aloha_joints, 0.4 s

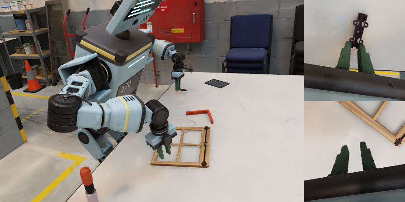R joints 128 70 -119 124 -89 66 -97, 393 -296 113, -1 18 -98, 51 84 15, 24. L joints 113 123 -120 131 -105 69 6, 164 497 42, -7 -9 -99, -6 -99 9, 15. Torso joints 419. Base. Camera 775 -1096 755, -41 81 -42, 91 41 -11
[1.976, 2.142, -2.087, 2.284, -1.828, 1.197, 0.112, 0.13, 2.231, 1.214, -2.076, 2.170, -1.555, 1.146, -1.694, 0.22, 0.419, 0.000, 0.000, 0.000]

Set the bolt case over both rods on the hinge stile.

[2.038, 1.863, -2.065, 2.249, -1.488, 1.305, 0.309, 0.09, 2.040, 1.150, -1.939, 1.943, -1.055, 0.931, -2.149, 0.22, 0.420, 0.000, 0.000, 0.000]
